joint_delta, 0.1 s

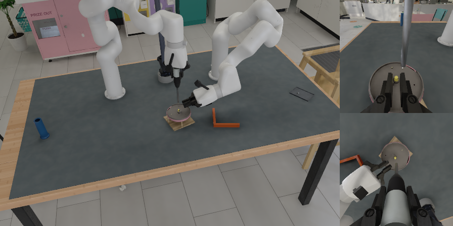R joints 58 -4 -13 111 -1 73 78, 388 -10 292, 1 0 -100, -54 -84 0, 34. L joints 122 -49 -106 144 72 30 -154, 402 36 110, -2 -97 -26, -100 2 0, 12. Camera 1552 -256 1082, -74 13 -66, 22 97 -6

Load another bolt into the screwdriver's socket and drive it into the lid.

R509486510526498488435466 L497475481495489517482499
